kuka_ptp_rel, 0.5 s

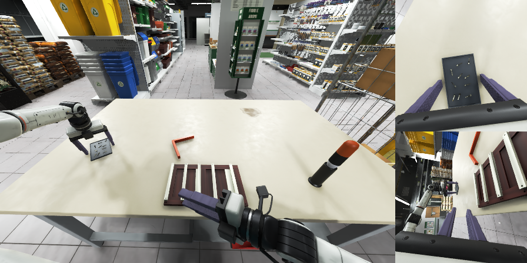R joints 41 40 -77 130 -144 25 106, 323 109 128, 21 93 -29, -11 -28 -95, 30. L joints 90 63 -116 45 -77 61 31, 500 674 15, 14 16 -98, 77 -64 0, 112. Torso joints 301. Base. Head 16 38. Camera 153 24 522, 76 22 -61, 28 -96 0

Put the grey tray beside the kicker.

L: PTP_REL {A1 -0.02, A2 -0.04, A3 -0.05, A4 0.00, A5 -0.10, A6 0.01, A7 0.48}
L: GRIP(69.8)
